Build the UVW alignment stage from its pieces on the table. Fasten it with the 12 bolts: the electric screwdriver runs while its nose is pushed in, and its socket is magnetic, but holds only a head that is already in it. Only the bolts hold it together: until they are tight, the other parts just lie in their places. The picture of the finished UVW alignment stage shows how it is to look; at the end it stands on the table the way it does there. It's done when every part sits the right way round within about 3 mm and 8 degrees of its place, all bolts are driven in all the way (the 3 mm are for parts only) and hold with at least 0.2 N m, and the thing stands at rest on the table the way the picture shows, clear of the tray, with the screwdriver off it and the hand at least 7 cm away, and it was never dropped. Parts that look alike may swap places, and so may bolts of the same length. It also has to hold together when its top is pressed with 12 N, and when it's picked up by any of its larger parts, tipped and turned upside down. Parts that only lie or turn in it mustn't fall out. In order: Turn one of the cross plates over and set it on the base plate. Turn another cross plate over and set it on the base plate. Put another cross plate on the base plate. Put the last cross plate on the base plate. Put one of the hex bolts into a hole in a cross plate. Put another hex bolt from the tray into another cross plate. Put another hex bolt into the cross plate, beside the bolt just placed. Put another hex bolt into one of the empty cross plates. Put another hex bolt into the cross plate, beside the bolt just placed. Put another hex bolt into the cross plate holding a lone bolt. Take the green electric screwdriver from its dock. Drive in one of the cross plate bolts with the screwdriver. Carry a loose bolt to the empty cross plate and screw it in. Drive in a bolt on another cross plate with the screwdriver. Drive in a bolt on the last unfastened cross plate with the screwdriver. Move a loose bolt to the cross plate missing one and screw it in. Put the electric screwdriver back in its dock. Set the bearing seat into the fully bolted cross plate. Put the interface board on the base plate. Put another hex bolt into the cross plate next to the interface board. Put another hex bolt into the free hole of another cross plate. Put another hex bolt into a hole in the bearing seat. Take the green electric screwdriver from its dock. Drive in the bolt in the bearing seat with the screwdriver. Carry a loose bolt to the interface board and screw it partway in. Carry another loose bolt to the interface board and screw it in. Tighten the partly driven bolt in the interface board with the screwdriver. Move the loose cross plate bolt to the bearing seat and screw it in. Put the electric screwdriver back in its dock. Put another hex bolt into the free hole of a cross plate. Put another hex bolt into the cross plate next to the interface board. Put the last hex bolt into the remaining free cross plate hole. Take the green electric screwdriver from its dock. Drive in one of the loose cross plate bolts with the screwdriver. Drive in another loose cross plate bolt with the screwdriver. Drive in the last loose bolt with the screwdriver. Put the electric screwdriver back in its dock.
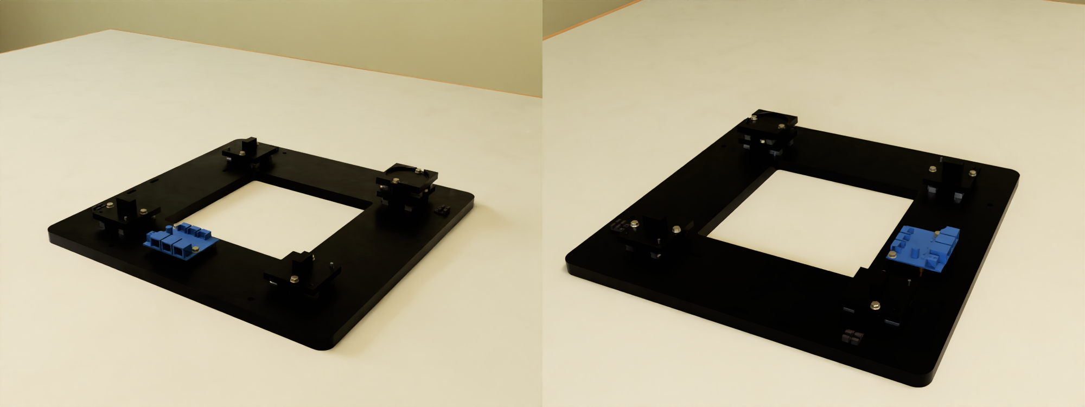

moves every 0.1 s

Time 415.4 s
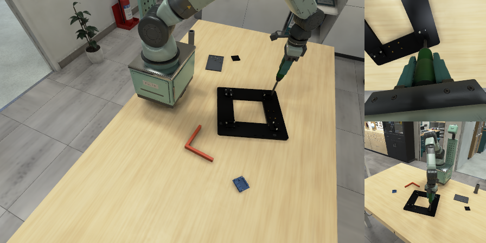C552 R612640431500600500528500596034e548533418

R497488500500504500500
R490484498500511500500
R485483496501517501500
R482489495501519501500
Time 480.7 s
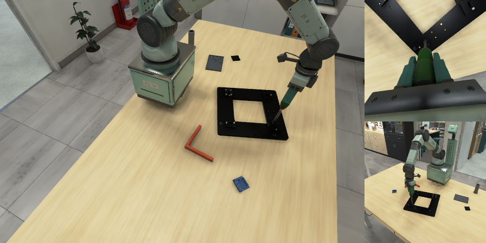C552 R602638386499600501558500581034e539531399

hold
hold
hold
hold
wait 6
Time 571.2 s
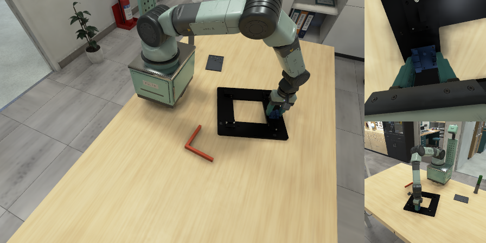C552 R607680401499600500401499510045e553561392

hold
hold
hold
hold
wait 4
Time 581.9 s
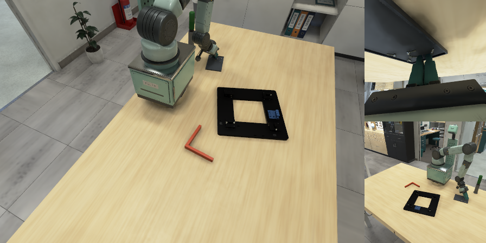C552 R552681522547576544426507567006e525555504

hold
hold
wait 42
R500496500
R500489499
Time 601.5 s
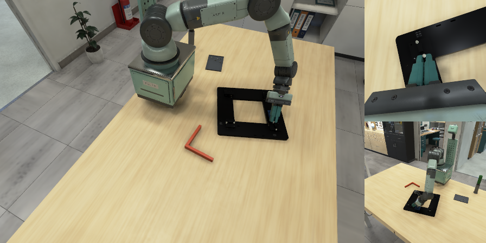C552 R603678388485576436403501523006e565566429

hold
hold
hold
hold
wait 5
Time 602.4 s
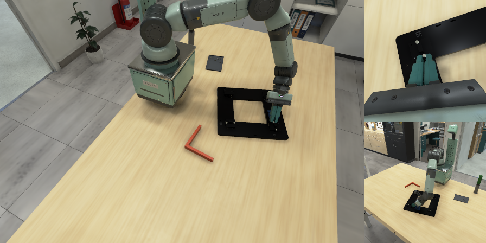C552 R603678388485576436403501523006e565566429

hold
hold
hold
hold
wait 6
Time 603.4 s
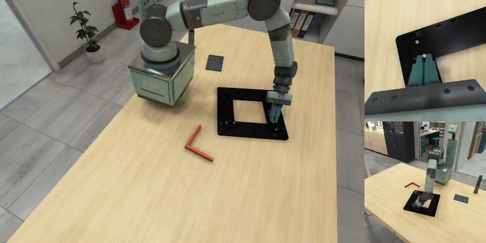C552 R603678388485576436403501523006e565566429

hold
hold
R500501500
R500501500500500500506
hold
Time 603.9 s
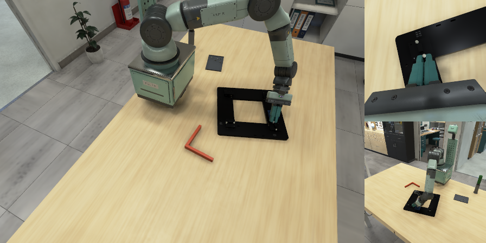C552 R603678388485576436403501523006e565566429

hold
hold
R500499500
R501493502
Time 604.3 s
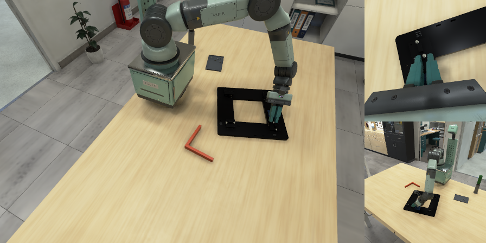C552 R603678388485576436403501523012e565566429

R501485507501500500500
R496478518504501498500
R490474529508502497500
R486477539512502496500
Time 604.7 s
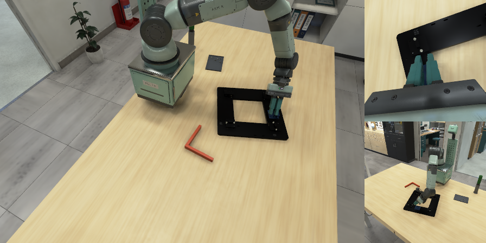C552 R601670395487580441403502525012e562556430

R484484545514502496500
R483488549515503495500
R483492549514503495500
R483494549515503495500
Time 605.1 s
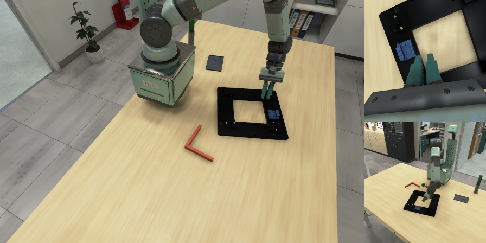C552 R595664415492591459404504528012e556542431

R483496549515503495500
R483496549515503494500
R483497550515502494500
R483497549514502494500
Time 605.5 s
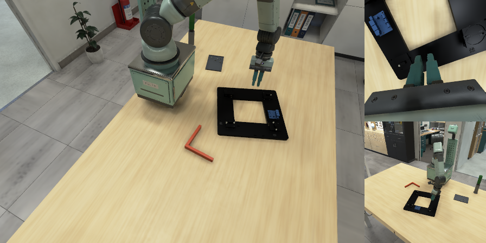C552 R588662436499598479406506533012e550534433

R482497550515502494500
R482498550515502494500
R483500548514502494500
R484501548514502494500
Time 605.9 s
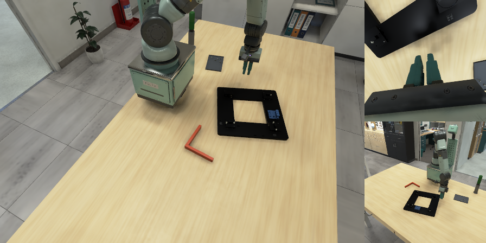C552 R581661457509600499408508537012e546529439

R484502548514502493500
R483502549514501493500
R482503550514501493500
R482505550514501493500
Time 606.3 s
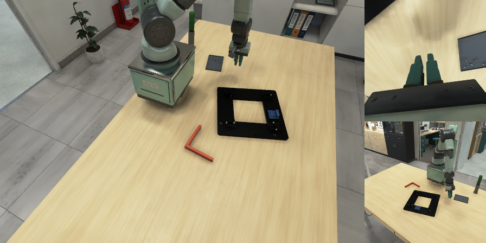C552 R574662478519596519409510541012e542528454

R483506549514502492500
R484505549513502492500
R485506549513501492500
R484508549513501492500
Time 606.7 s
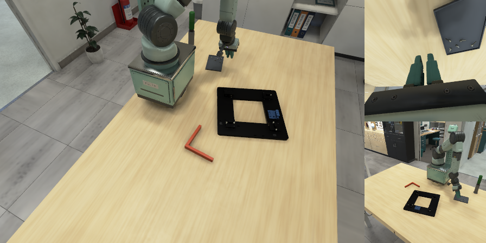C552 R568665500531588537412512545012e537533474

R484511546512501492500
R485516541511501493500
R488518532509500494500
R493516519505500496500
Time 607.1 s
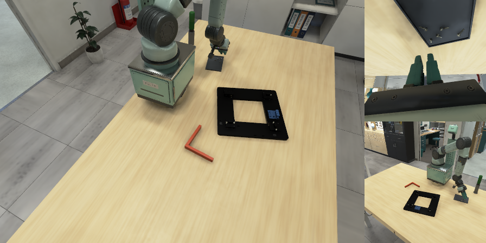C552 R562671517540578549414514548012e534544489

R496512509503500498500
R499506503
R500502501
hold
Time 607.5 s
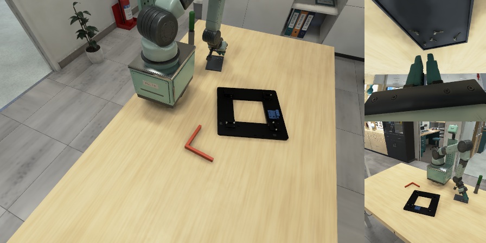C552 R561674519541576551414514549012e535548492

hold
hold
hold
hold
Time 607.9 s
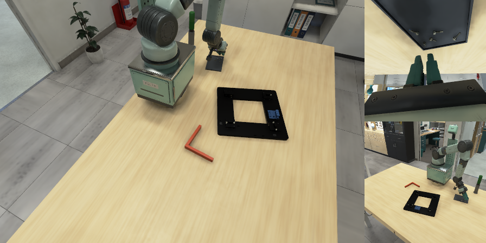C552 R561674519541576551414514549012e535548492

hold
hold
hold
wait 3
R500501500
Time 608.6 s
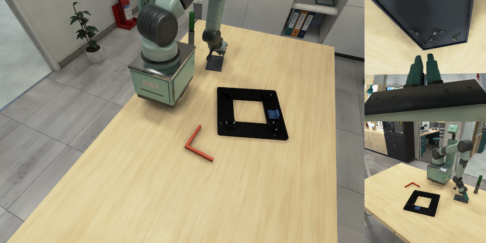C552 R561674519541576551414514549012e535548492

R500506500500503501500e497505506
R500512500500505501500
R499513500500504500500
R499511499
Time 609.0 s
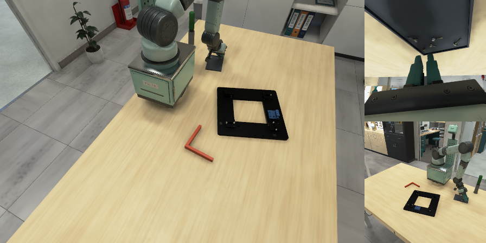C552 R561678519543576549416513553012e534552495

R500508499
R500506499
hold
hold
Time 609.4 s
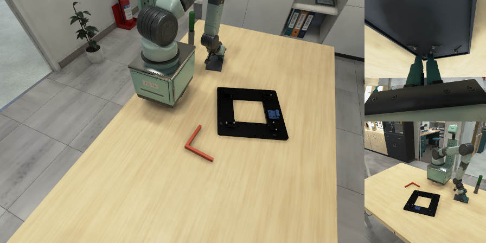C552 R561681519543576549416514553012e535555496

hold
R500500500500500500495
hold
hold
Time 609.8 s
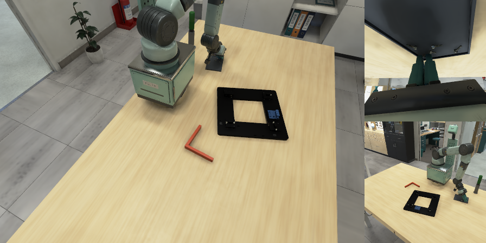C552 R561681519543576549416514553006e535555496

R500500500500500500497
hold
hold
R500500500500500500506
hold
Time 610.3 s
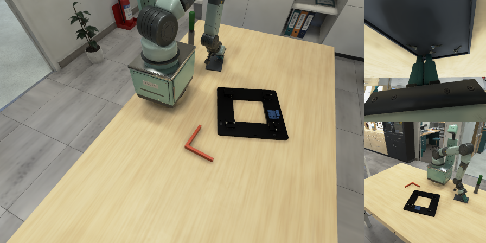C552 R561681519543576549416514553006e535555496

hold
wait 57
R500499500
R501493500
R501486499499499501500
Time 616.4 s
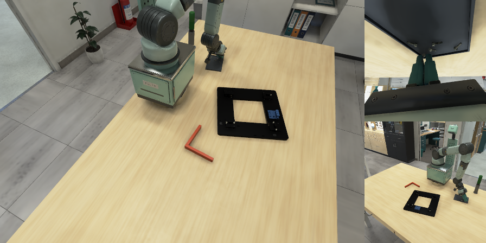C552 R561679519543576549416514553006e535554495

R505477490496495503500
R510472480492490505500
R513475473489486507500
R515480468487483507500
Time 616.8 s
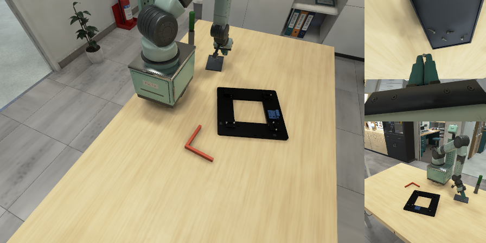C552 R565668510530584545408512538006e536539483

R515487467486482506500
R516490467486482505500
R515493470486484504500
R516493470486485503500
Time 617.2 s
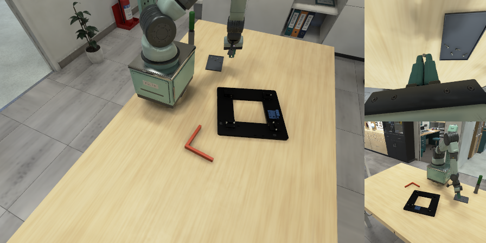C552 R571664497513594531401510511006e544532460

R516494470486484502500
R518495467485483501500e521513438
R518496463484481500500
R518497462482479499500
